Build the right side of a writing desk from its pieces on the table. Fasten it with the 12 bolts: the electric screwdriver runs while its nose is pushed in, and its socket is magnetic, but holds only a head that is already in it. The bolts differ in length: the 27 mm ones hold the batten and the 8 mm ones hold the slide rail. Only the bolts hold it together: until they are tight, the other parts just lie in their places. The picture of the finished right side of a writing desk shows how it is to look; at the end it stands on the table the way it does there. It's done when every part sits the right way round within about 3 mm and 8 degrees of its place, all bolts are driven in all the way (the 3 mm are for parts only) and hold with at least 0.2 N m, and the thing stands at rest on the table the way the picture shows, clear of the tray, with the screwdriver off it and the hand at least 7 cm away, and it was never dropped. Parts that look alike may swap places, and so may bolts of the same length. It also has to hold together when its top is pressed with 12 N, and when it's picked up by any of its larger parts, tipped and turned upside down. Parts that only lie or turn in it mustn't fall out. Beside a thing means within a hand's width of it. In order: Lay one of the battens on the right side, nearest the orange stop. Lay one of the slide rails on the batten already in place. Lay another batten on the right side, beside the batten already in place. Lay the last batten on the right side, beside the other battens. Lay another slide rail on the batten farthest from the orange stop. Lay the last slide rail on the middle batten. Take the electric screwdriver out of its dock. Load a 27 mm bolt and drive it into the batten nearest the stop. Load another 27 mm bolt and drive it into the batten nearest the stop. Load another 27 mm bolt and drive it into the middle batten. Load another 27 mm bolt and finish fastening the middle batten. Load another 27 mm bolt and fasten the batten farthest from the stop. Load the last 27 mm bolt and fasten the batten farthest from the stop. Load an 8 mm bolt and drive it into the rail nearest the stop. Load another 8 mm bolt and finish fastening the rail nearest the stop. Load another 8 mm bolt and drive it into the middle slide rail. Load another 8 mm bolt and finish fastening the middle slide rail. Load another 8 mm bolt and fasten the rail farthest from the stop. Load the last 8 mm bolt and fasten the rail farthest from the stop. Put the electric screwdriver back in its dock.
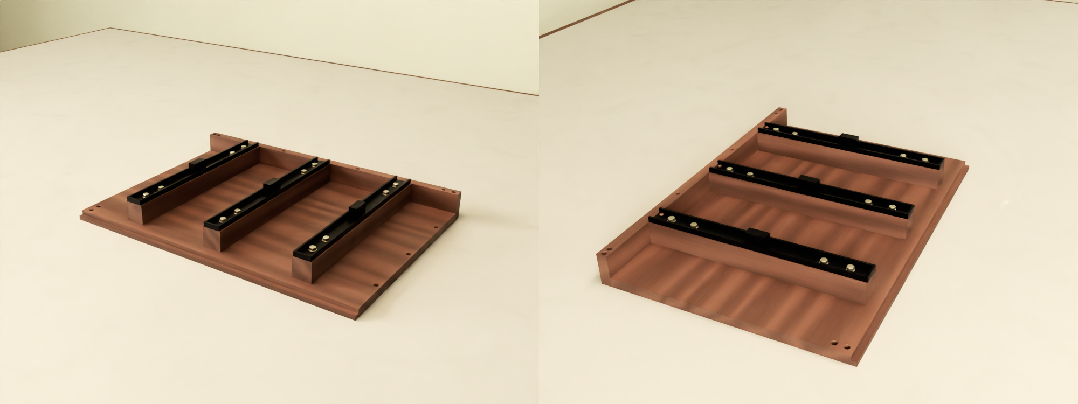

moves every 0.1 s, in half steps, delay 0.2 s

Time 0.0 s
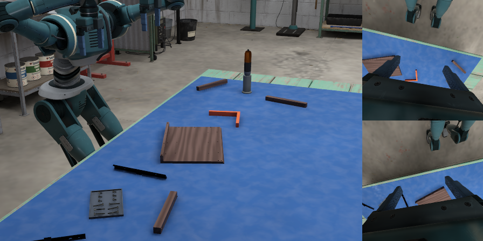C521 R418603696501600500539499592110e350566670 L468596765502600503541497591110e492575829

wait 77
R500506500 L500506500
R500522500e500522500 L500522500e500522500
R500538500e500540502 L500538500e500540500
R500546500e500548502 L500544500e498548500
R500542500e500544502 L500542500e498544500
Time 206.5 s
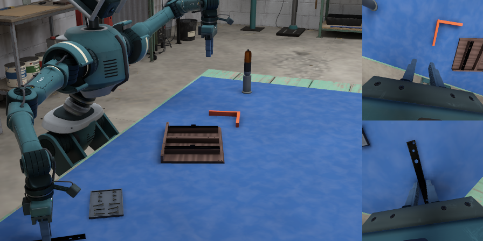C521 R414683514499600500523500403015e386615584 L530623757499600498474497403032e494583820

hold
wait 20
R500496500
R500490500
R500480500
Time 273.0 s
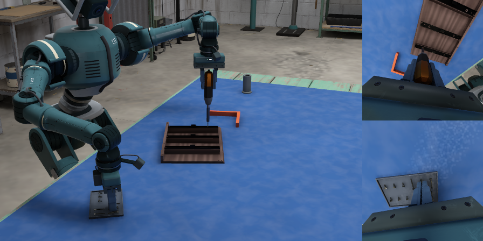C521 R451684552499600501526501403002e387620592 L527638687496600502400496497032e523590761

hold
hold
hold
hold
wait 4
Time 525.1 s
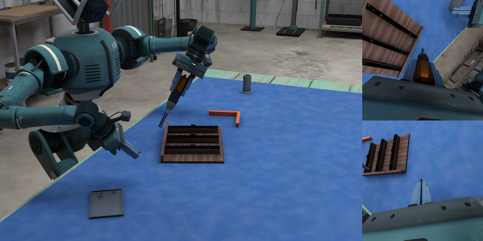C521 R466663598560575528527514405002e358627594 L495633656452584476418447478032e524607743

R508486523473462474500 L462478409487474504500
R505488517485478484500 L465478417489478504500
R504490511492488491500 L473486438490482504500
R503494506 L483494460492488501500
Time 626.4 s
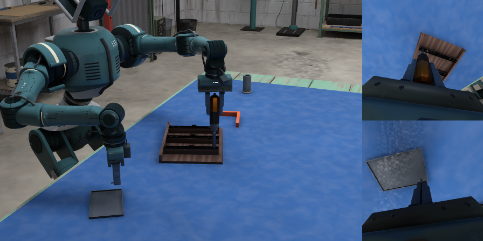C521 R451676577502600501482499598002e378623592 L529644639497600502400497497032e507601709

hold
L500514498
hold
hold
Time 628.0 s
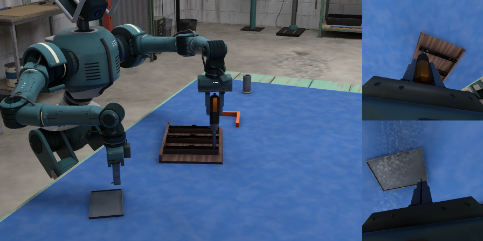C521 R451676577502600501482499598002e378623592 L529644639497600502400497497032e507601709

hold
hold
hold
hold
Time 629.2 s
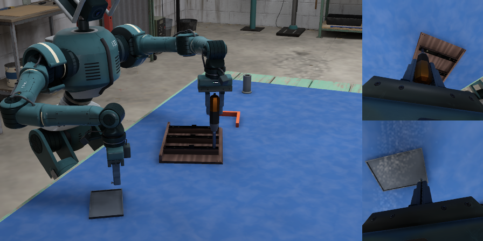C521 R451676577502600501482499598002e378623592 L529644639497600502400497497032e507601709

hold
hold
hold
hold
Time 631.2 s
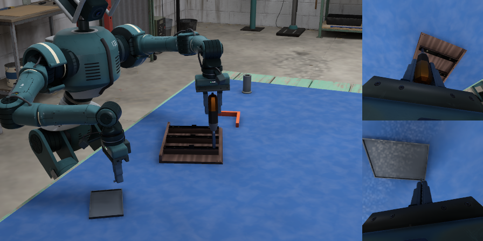C521 R452675579510599504449502586002e376623592 L527644639502600502400502497032e508600710

R514488522494414477500e480494499 L458512503496500466500
R514490522492416475500 L462512503496500468500
R512490522489416473500 L468514502497500472500
R512488522485416472500 L476508502499500482500
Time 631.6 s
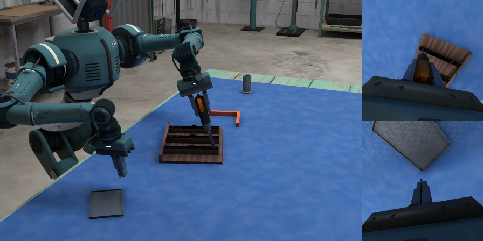C521 R455673584522597511409517538002e371623592 L519645640528596499404528496032e510597715

R512488522483418471500 L484502503498500490500
R512488524480418469500 L488492502
R512488522476420468500 L488478502
R512488522474422466500 L479468498495496507500
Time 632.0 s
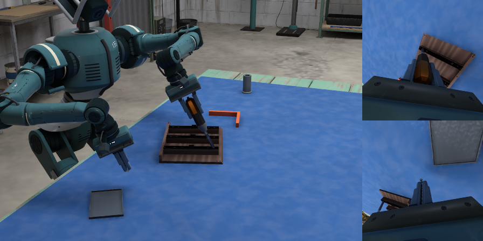C521 R458670588535592518411538475002e366624592 L514646640540592498408540496032e509596714

R512490522471424464500 L470468493489494516500
R512488524469426463500 L463468486480488528500
R512488524465426463500 L454468482470482540500
R512488522463428462500 L447468477466478551500
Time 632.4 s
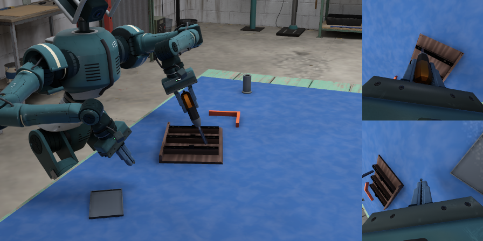C521 R461667593546586523454546424002e362625593 L509640639531595494405531490032e509594715

R512486522463430460500 L447470475467478554500
R512486522458432459500 L444468471470478558500
R510488523456434457500e483500505 L440466472472478560500
R510486523458440459500 L445468473476480559500
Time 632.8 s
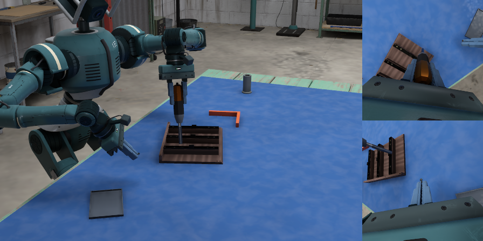C521 R465664598557577528513525404002e358626594 L497634634497596473405489472031e513598719

R510486521463450464500 L451472476481482552500
R509488517473464474500 L464484482486488537500
R506486513483478485500 L477494486492492524500
R506490509493488493500 L488502490496496513500
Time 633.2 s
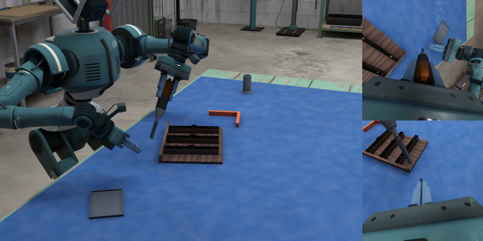C521 R467661603566568531553487416002e355627595 L486628629464582455423447464032e516606722

R503494504 L493502495
R502496502 L496502499
R500498502 L498500500
hold
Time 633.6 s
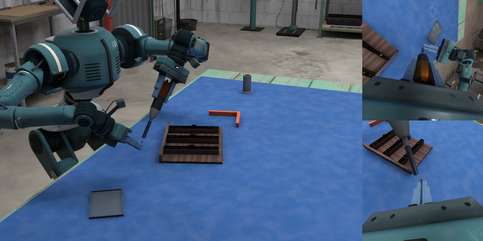C521 R468659605567566533559480422002e356628595 L483628627459577452429440464032e517610722

hold
hold
L500498500498500500500
hold
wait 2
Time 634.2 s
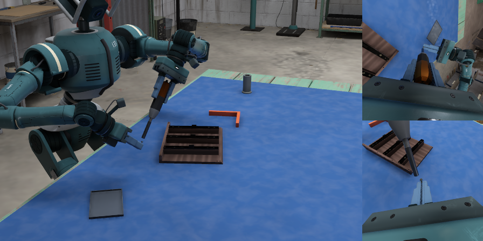C521 R468659605567566533559480422002e356628595 L483628627459577452429440464032e517610722

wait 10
L502498498497508496500
L503500493489524486500
L502500489479540475500
L502502489472554468500
L501502492472558466500
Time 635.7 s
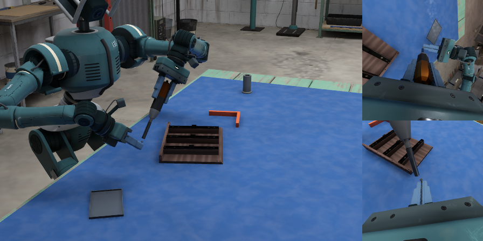C521 R468659605567566533559480422002e356628595 L483628626458578453423442473032e516610721

R500498500 L499504494474552468500
L497504496479538475500
L496502499490518488500
L496498499500500500500
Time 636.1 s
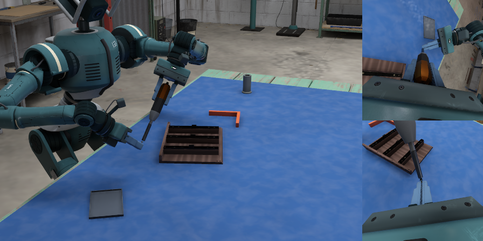C521 R468659605567566533559480422002e356628595 L484629624459578454409462517032e515612719

L495498497508486511500
L497498496514470520500
L498498498522450531500
L498498498529438538500
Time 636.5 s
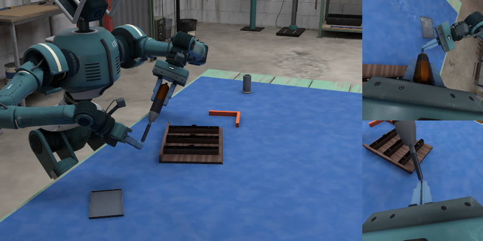C521 R468659605567566533559480422002e356628595 L483629623459579454409464521032e515612719

L498498498529438540500
L500498498529436540500
L500498500532432543500
L502500500532430545500
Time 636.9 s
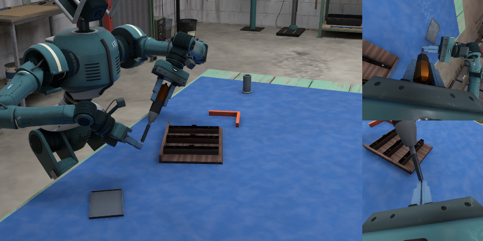C521 R468659605567566533559480422001e356628595 L482630623458578453422443474032e515611719

L502500498532428545500
L500498498529438538500
L500498498514468520500
L500498500503490506500
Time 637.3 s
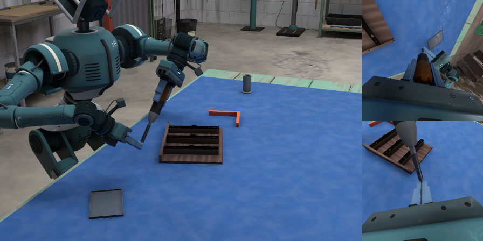C521 R468659605567566533559480422002e356628595 L482630624459577451470437428032e515610720

hold
hold
hold
L502498500495508495500
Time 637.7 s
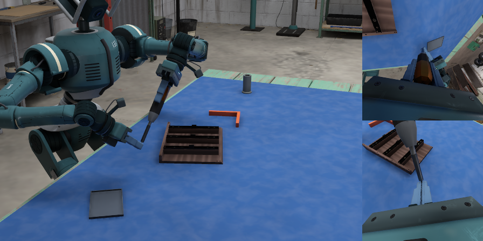C521 R468658605567566533559480422001e356628595 L482630624460577450486441420032e515609720

L500498500482534479500
L500500500469558463500
L500500500464572456500
L500498500462576454500
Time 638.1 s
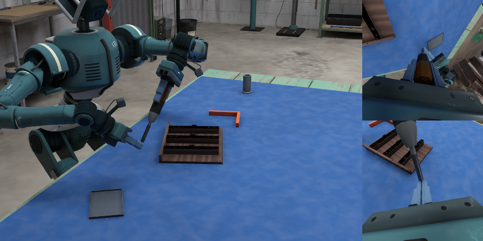C521 R468658605567566533559480422001e356628595 L482630624459577451466437430032e515609719

L498498500461578452500
L498500500461578452500
L500500500462576454500
L500498500467564461500
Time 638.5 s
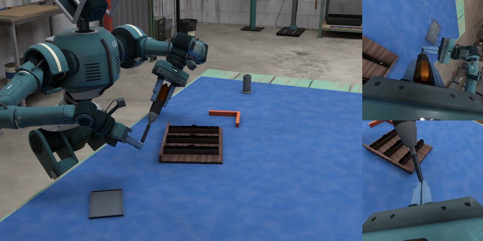C521 R468659605567566533559480422001e356628595 L482630623459578453417446484032e515611719

L500498500485528482500
L498498500500496502500
L500498500503490506500
L500498500
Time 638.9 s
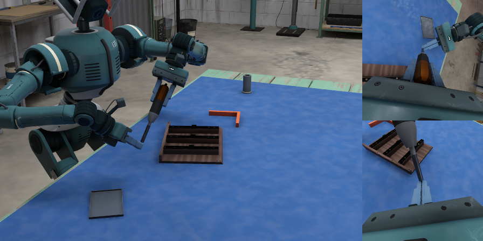C521 R468659605567566533559480422001e356628595 L482630623459579454409465521032e515612719

hold
hold
hold
R500500500500500500514
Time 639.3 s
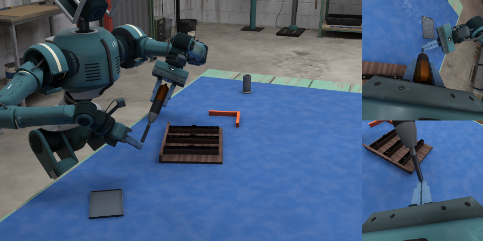C521 R468658605567566533559480422001e356628595 L482630623459579454409463518032e515612719

R500502500500500500508
hold
R500500500
hold
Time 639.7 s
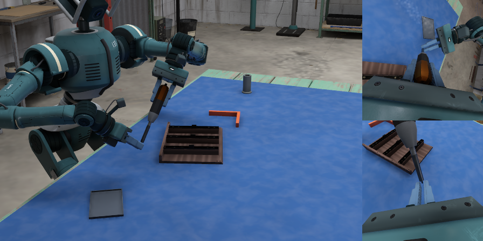C521 R468659605567566533559480422008e356628595 L482630623459578453409463518032e515612719

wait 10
R498498500
R494496499
R487492496498500500500 L500498502502500500500
R479490494497500505500 L501500506504500499500
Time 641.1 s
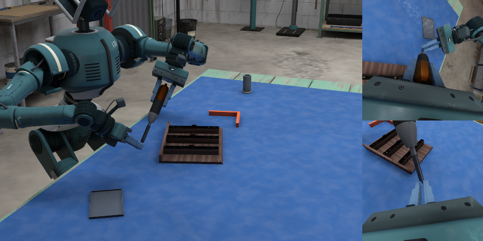C521 R468658605567566533559480422008e356628595 L482630623459578453409463518032e515612719

R464490490490498514500 L505504515511498492500
R447492489486496525500 L511506529522496484500
R429494488480494538500 L515508540533494478500
R414494486474492547500 L519514550540492473500
